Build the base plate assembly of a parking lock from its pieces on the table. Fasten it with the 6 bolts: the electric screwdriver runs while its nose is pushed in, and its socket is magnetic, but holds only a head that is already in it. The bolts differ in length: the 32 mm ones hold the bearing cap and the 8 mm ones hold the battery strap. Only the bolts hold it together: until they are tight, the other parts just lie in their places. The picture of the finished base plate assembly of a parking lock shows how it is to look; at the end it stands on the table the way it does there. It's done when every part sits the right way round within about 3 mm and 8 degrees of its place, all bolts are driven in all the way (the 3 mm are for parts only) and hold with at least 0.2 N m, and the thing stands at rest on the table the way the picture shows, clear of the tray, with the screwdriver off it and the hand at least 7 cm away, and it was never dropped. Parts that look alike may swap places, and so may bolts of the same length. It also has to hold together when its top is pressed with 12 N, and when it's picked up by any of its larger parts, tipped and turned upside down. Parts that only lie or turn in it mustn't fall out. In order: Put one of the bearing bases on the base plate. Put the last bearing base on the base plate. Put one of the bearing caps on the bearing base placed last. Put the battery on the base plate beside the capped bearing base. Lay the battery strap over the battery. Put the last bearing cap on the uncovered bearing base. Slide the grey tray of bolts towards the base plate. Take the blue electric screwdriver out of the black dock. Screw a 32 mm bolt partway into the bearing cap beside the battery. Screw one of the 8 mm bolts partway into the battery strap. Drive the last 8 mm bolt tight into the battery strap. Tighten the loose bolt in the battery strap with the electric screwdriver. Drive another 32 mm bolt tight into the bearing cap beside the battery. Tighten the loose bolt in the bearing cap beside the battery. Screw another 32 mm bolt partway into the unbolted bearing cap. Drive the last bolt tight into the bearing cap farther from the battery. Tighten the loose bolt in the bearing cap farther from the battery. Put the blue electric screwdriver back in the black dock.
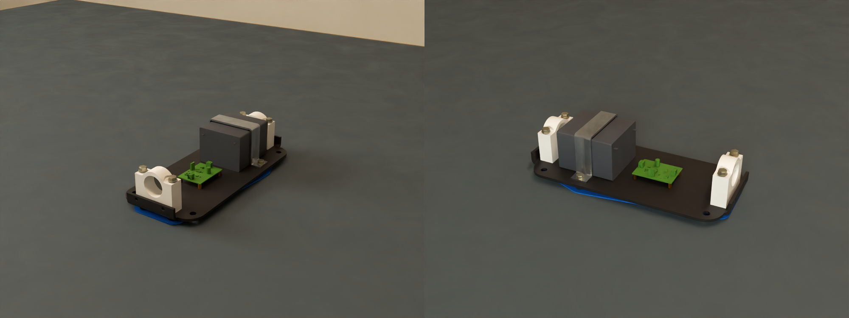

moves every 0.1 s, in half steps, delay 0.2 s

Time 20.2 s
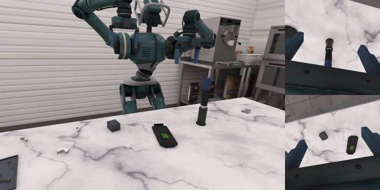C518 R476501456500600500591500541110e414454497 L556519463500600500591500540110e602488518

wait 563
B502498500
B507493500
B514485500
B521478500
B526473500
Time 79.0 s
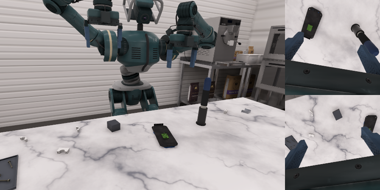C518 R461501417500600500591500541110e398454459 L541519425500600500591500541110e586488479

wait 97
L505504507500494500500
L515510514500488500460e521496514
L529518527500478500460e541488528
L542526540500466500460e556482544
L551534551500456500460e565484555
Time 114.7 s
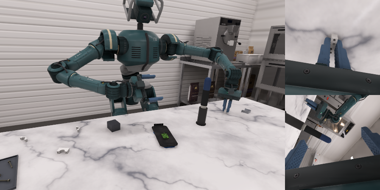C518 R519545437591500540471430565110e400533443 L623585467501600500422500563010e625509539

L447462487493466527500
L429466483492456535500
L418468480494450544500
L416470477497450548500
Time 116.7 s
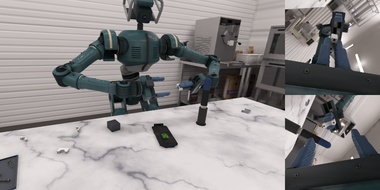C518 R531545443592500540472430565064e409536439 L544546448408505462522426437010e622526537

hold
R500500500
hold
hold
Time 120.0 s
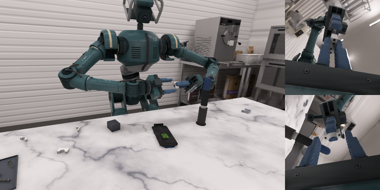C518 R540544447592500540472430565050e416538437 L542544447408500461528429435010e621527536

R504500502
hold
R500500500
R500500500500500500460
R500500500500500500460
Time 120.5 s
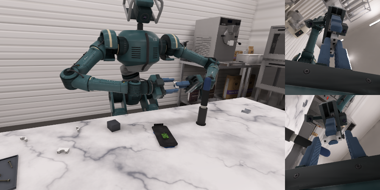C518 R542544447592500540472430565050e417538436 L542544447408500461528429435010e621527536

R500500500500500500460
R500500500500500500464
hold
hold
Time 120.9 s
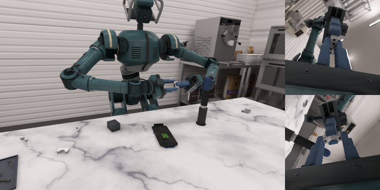C518 R542544447592500540472430565034e417538437 L542544447408500461528429435010e621527536

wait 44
L500500500500500500515
hold
hold
hold
L502500502
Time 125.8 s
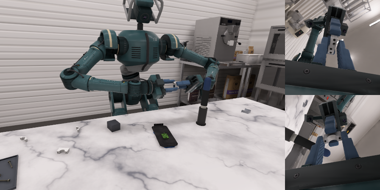C518 R542544447592500540472430565034e417538436 L542544447408500461528429435025e621527536

L510500505
L521502510
L535502516
R498500498498500500500 L542502520499500494500
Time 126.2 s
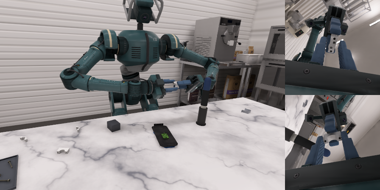C518 R542544447592500540472430565034e417538436 L544545449408500461528429435025e622526538

R492502495496500500500 L540506520494502481500
R487504487490500501500 L530510517491504467500
R485510474477498506500 L517514512487508452500
R484516462463496508500 L509518509484510442500
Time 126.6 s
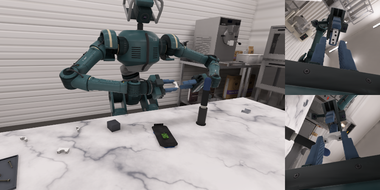C518 R540545446592502540472432568034e416537436 L552546453408511462517424438025e624521544

R487524452449492511500 L507520509484514436500e509450493
R492528445438488514500 L507522511485518434500
R494528441434486515500 L507522509486522436500
R494530441434482517500 L509520509488526436500
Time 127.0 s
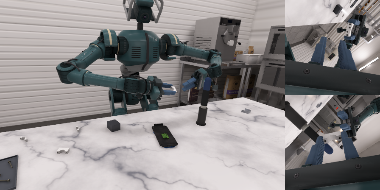C518 R537549437589520540472454584034e415530433 L554549455416543467479418447025e625514543

R492530441434478517500 L511518511490530437500
R492528441436472518500 L511518511494532439500
R490528441440468518500 L513516511498534439500
R490528441444466520500 L513514511500538442500e488462438
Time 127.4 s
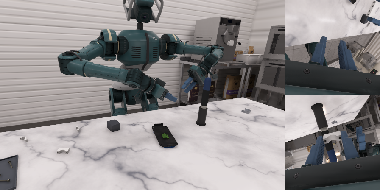C518 R535556423576554535458501591034e423517427 L556555457443579478428439466025e625504534

R490526441446464521500e548474485 L513514511504542444500
R490526441447460523500 L513512511507542446500e477466429
R490526441451456525500 L513510511511538451500
R490520439455452526500 L511504509510534459500
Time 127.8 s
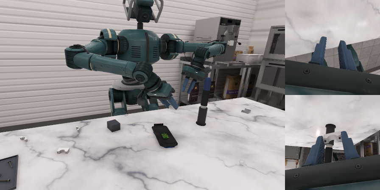C518 R533561411560576527436525572034e430512424 L559558460473596490405472489025e623498524

R488522440459450526500 L507504507509524473500
R486524440461450528500 L504504504506514484500
R486524440465448531500 L502502502503506492500
R488522440471446531500
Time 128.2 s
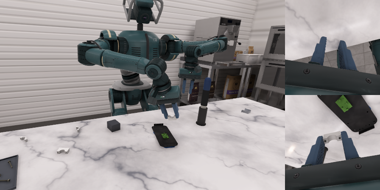C518 R531566398534593517410527534034e444508422 L561559461499600500400499510025e618493512

R489526447475450530500
R493528455479460524500
R495532469488472517500
R498532484493484509500
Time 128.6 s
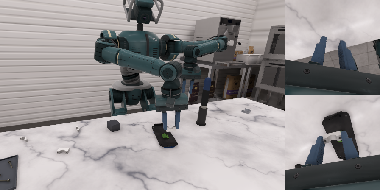C518 R528572384505600503401505489034e463506424 L561559461501600501401501511025e617492510

R499526494
R500516498
R500506500500500500500
hold
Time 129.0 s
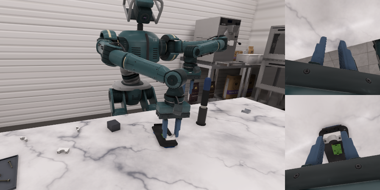C518 R527578382501600500402501482034e468509426 L561559461501600501401501511025e617492510

hold
R500500500
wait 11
R500502500
R500506500
R500512500
R500518500
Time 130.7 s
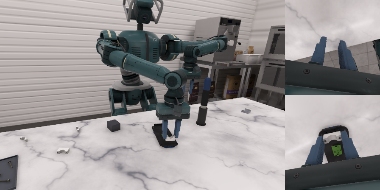C518 R528579382501600500402501481034e468509426 L561559461501600501401501511025e617492510

R500520500
R500516500
R500510500
R500508500
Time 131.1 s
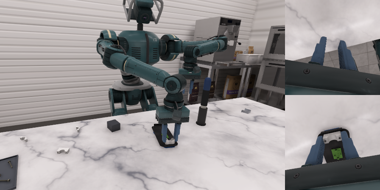C518 R527582382501600500402501481034e469512426 L561559461501600501401501511025e617492510

R500506500
R500504500
R500504500
hold
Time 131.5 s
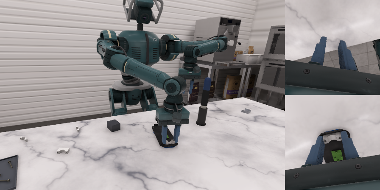C518 R528583382501600500402501481034e469512427 L561559461501600501401501511025e617492510

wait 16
R500504500500500500514
R500502500500500500510
R500502500
hold
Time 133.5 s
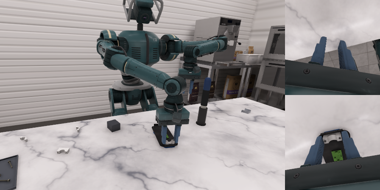C518 R528584382500600500402500481041e469512427 L561559461501600501401501511025e617492510

hold
R500492500
R500482500
R500468500
R500456500
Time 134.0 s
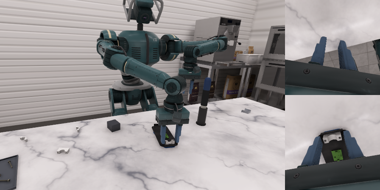C518 R528583382500600500402500481044e469512427 L561559461501600501401501511025e617492510

R500460500
R498472500
R500486500
hold
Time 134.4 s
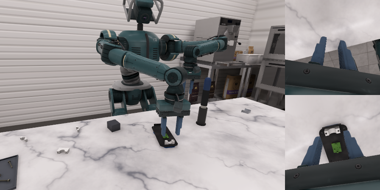C518 R527574382500600499402500481044e467508426 L561559461501600501401501511025e617492510

hold
R500500500
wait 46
R498494500
R494488499500500500506
R480486498
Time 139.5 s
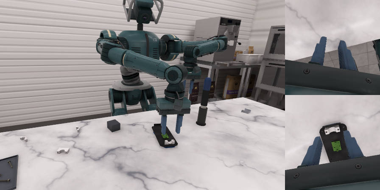C518 R527573382500600500402500481044e466506425 L561559461501600501401501511025e617492510

R462486496500502500500
R441490492500504500500
R425496490500504500500
R415500489502504500500
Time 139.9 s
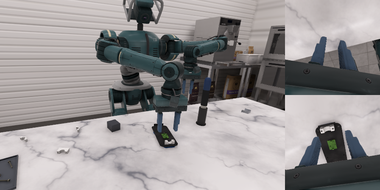C518 R523571382500600499402500482050e461505424 L561559461501600501401501511025e617492510

R412502491502504500500
R412502491500504500500e422488500
R413502489500504500500
R411504489500504500500
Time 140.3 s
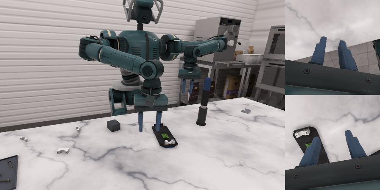C518 R502570379501600500401501486050e439502422 L561559461501600501401501511025e617492510

R410506491502504500500
R412502491502504500500
R413500489500504500500
R413502489500506500500
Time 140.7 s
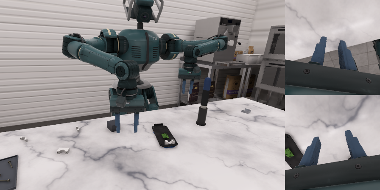C518 R483571377501600500401501489050e423502425 L561559461501600501401501511025e617492510

R413502489
R412502491500504502500
R412502491500504502500
R412504491500504500500
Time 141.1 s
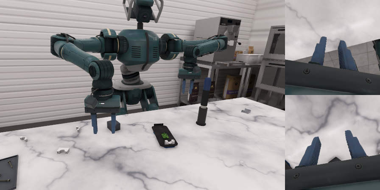C518 R463571375501600500400501492050e410502429 L561559461501600501401501511025e617492510

R411504489500506500500
R419506490
R428512493500504500500
R446518495
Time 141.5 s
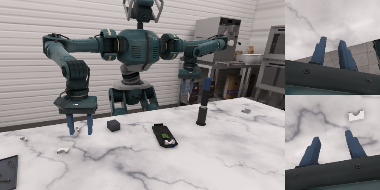C518 R446572373501600500400501495050e402502434 L561559461501600501401501511025e617492510

R466522497
R484520496
R496516500
R502510500
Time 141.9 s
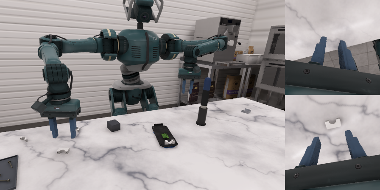C518 R433576372501600500400501497050e398504437 L561559461501600501401501511025e617491510

hold
hold
hold
hold
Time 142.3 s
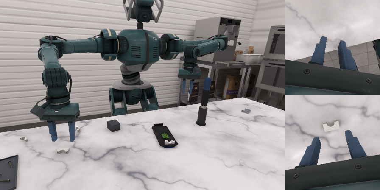C518 R433578372501600500400501497050e398504437 L561559461501600501401501511025e617491510

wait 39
R498506500
R498514500
R500524500502502500500
R500530500
R500532500
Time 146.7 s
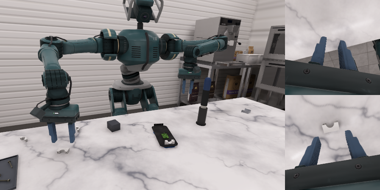C518 R433581372501600500400501498050e399505436 L561559461501600501401501511025e617491510

R500528500e506502497
R500520500
R500510498
R500506500
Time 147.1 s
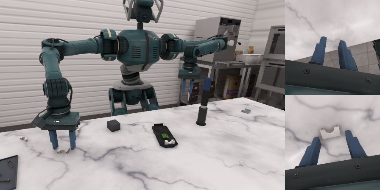C518 R433586372501600500400501498050e400507435 L561559461501600501401501511025e617492510

hold
hold
R500500500500500500460
R500500500500500500460
R500500500500500500460
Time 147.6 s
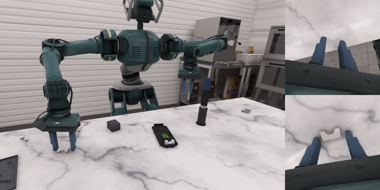C518 R433587372501600500400501498050e401507435 L561559461501600501401501511025e617492510

R500500500500500500460
hold
hold
hold
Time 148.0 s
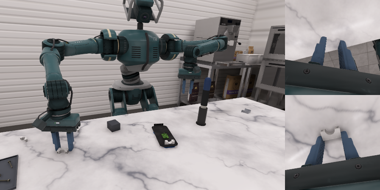C518 R433587372501600500400501498034e401507435 L561559461501600501401501511025e617492510

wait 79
R500494500
R500484500
R506470505500496498500
R515458512500490496500
R532454525503476488500
R552458542506460479500 L498500500500500500525
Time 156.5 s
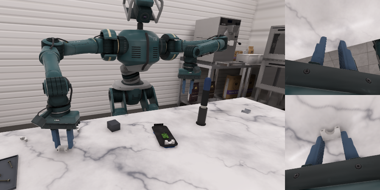C518 R434583373502600500400502496034e399505436 L561559461501600501401501511025e617492510

R567464555507448473500 L490496495498504502500
R578466562503442468500 L479488488497512506500
R582466567502440464500 L462478478495524512500
R581466569498440462500 L443468468490536515500
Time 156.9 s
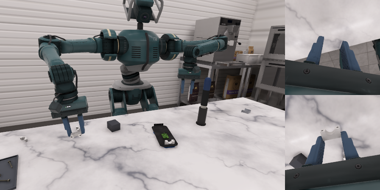C518 R446574382517598507408518464034e394504440 L560558461500600500401500514044e616492509

R580468566494442459500 L430460459484546518500
R580466564492442459500 L420452456482550520500
R580466564488444459500e493500505 L418450453480550520500
R580466564484446456500 L418450453478550518500
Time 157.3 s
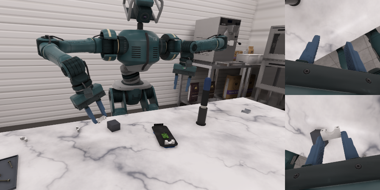C518 R464566397540590516442538428034e391505442 L546550453486599493410490543050e612491503

R580464564481450454500 L420452454476548518500
R582466567479452452500 L420452454474548517500
R582464567475454451500 L424458456472546515500
R580464564473456451500 L428466460474540513500e469502467
